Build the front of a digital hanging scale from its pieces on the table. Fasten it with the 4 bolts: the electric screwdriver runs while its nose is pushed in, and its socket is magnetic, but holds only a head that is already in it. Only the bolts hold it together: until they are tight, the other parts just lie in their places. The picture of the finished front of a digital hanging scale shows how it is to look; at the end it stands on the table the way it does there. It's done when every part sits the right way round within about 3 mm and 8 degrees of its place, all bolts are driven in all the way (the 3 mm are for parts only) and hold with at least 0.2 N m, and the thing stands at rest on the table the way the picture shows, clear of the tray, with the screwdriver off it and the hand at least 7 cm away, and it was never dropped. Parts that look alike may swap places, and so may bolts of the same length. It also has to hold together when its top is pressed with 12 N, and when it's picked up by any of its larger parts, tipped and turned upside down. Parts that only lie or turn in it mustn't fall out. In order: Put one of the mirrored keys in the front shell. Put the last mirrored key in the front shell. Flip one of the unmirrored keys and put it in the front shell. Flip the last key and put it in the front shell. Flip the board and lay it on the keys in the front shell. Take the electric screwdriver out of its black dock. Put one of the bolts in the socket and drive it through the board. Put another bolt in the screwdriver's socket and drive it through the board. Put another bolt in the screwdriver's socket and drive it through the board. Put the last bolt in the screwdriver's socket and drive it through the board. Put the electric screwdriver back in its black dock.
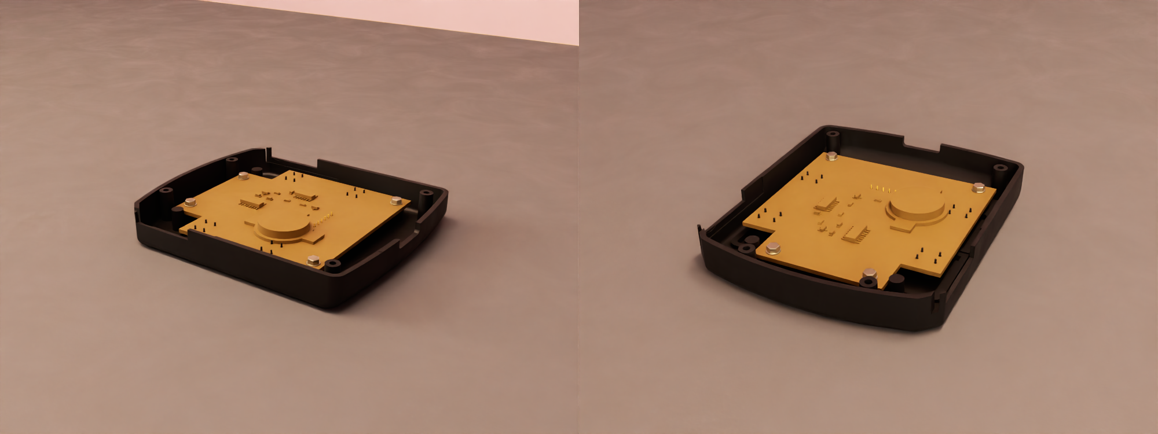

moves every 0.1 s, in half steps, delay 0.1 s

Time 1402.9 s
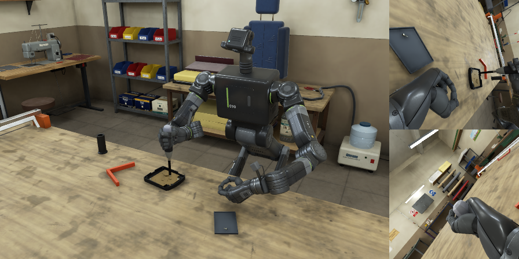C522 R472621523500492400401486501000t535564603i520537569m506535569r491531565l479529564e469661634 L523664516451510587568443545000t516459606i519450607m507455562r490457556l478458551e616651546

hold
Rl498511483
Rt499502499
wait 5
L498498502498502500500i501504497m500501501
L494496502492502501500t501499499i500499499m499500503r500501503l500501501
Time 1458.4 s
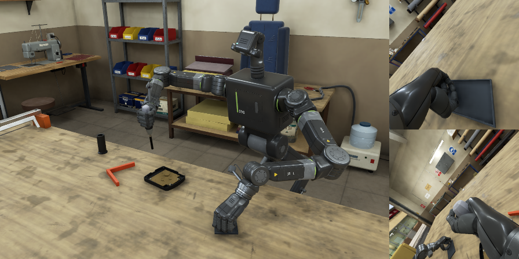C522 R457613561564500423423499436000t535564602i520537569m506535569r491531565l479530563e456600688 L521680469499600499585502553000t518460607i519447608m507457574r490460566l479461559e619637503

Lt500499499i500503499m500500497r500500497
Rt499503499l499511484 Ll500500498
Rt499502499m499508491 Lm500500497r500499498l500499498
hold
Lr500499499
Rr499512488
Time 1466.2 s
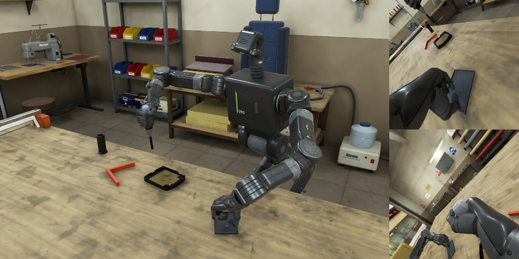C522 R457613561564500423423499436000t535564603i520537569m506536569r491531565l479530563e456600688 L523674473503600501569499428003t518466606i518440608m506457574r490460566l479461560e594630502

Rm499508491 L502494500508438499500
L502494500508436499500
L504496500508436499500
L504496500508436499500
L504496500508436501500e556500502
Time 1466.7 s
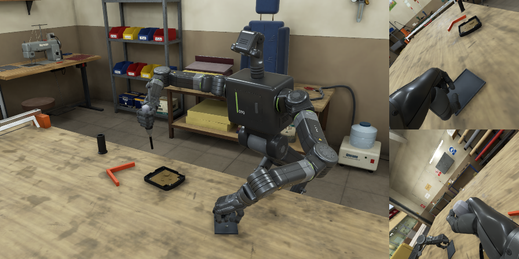C522 R457613561564500423423499436000t535564603i520537569m505536569r491531565l479530563e456600688 L523674472503600509596500471003t518466606i518440608m506457574r490460566l479461560e608634501

L504494500508436503500
L504496502510436503500
L504498504510438503500
Rm500508490 L504496502510438503500
L506496502508436503500
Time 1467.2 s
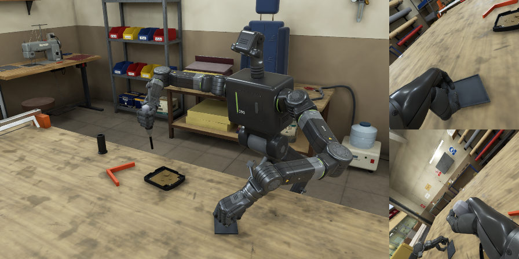C522 R457613561564500423423499436000t535564603i520537569m505536569r491531565l479530563e456600688 L523673472495599516597501523003t518466606i518440608m506457574r490460566l479461560e620633502

L506494502508436505500
L506496502508436505500
L506496500508436505500
L504496502508436507500
L504496504506436506500
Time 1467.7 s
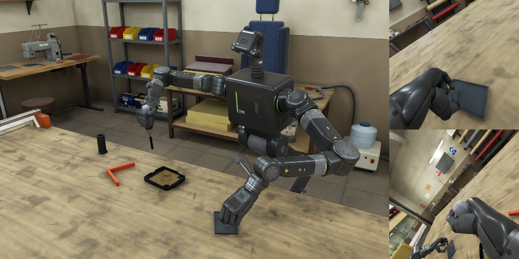C522 R457613561564500423423499436000t535564603i520537569m505535569r491531565l479530563e456600688 L524673472484597517573500568003t518466606i518440608m506457574r490460566l479461560e627633503

L504498506506436506500
L504498504506436506500
Rm501508491 L504498504505436508500e476518502
L504498504503436508500
L504498504503436508500
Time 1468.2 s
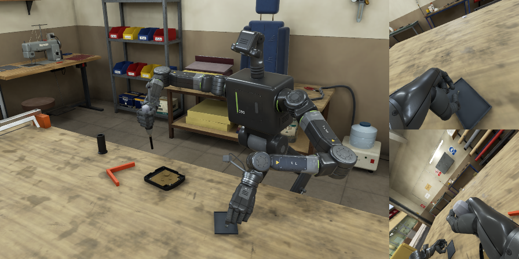C522 R457613561564500423423499436000t535564603i520537569m506536569r491531565l479530563e456600688 L525673473471595509528499596003t518466606i518440608m506457574r490460566l479461560e624637505

L504498504503438508500
L504498504501438508500
L504500506501438508500
Rm500508491 L504502506502440506500e445520506
L506502506500446506500
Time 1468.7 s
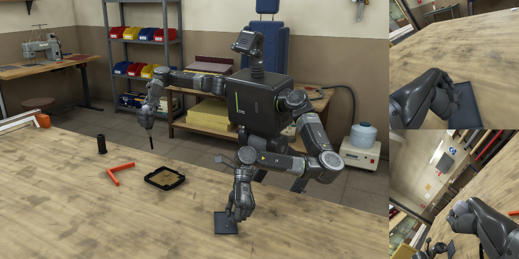C522 R457613561564500423423499436000t535564603i520537569m506536569r491531565l479530563e456600688 L526673473463593493477498597003t518466606i518440608m506457574r490460566l479461560e615644506

L504502504500458504500
Rm499508491 L504502504500474504500
L504502502500484502500
L504500502
hold
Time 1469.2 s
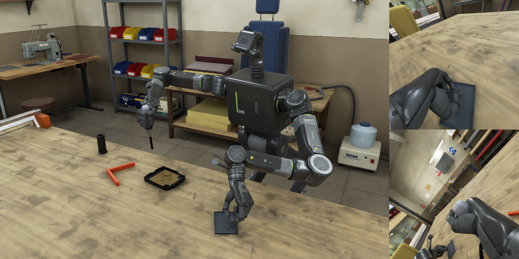C522 R457613561564500423423499436000t535564603i520537569m505536569r491531565l479530563e456600688 L526673474463591482448496585003t518466606i518440608m506457574r490460566l479461560e607647508

hold
hold
Rl498511484
hold
Rm500508490
Rl499511484
hold
Ri502509488
hold
hold
hold
hold
hold
hold
Ri501509488
Rm501508491
hold
hold
hold
Rr498512488
Rm500508491
hold
hold
hold
Rm499508490
hold
hold
hold
Rr499512488
hold
hold
hold
hold
hold
Rm500508491
Rl499511483
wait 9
Rm501508490
Ri501509487
L500500500
L496506498500496500500
Rm500508491l499511484 L492512495500492500500
Ri501509488 L490518493500488500500
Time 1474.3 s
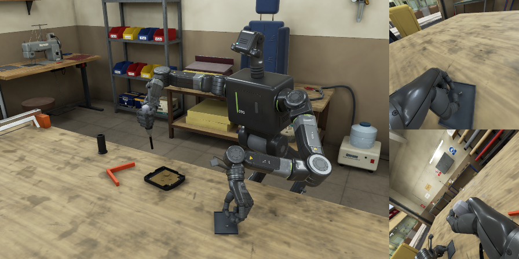C522 R457613561564500423423499436000t535564603i520537568m506535568r491531565l479530563e456600688 L526674474463591481447496584003t518466606i518440608m506457574r490460566l479461560e606647508

L492520493500490500500
L494516496
L498510500500498500500
L500504500
Rm499508491
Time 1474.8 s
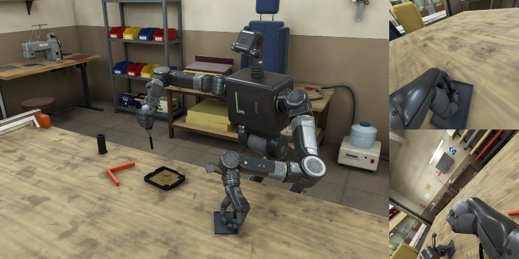C522 R457613561564500423423499436000t535564603i520537568m506536569r491531565l479530563e456600688 L524678473465591479442496581003t518466606i518440608m506457574r490460566l479461560e602649509

hold
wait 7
L502500500
L502502500
Rm500508491 L502504502
L502504502
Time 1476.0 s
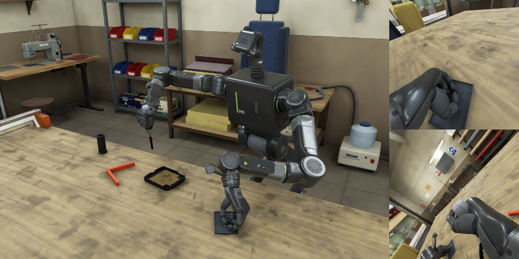C522 R457613561564499423423499436000t535564603i520537569m505536569r491531565l479530563e456600688 L524679473465591479441496581003t518466606i518440608m506457574r490460566l479461560e602649509

L502504502
hold
L502498500
Li499499500
hold
Rm501508490 Li499499501
hold
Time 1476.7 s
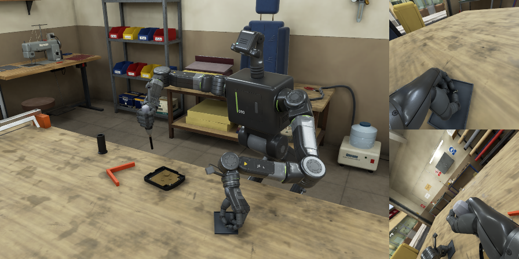C522 R457613561564499423423499436000t535564603i520537568m506536569r491531565l479530563e456600688 L524680473465591479441496581003t518466606i518440607m506457574r490460566l479461560e602650510

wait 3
Rm500508491
hold
hold
L502500500
Rm499508491 L502502500t500497500i500503500
Lt500495500i501505500
hold
Li501504500
Li500504500
Lt500499500i500504500
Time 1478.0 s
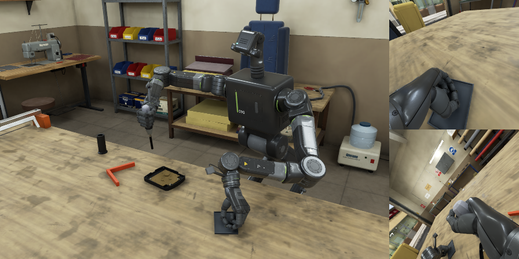C522 R457613561564499423423499436000t535564603i520537569m505536569r491531565l479530563e456600688 L524680473465591479441496581000t518462606i519445607m506457574r490460566l479461560e602650510

Ri501509489 L502500500t500497500
Lt499500500
Rr498512488 Lt500500499m500500499r500500499l500500499
Rm500508490 Li500501499m500500498r500500498l500499498
Lt500498499i500502499m500500497r500500497
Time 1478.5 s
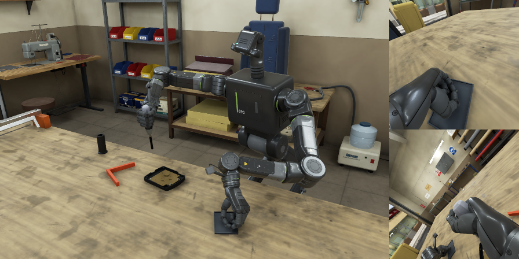C522 R457613561564499423423499436000t535564603i520537569m505536569r491531565l479530563e456600688 L524680473465591479441496581000t518461606i519448608m506457574r490460566l479461559e602650510

Ll500499498
Rt499503498 Lt500498500m500500498r500499498
Ll501500498
Lm500500499
Rt499503498i502509488
Rt499504498
Rt499502499m501508490
Rr499512488
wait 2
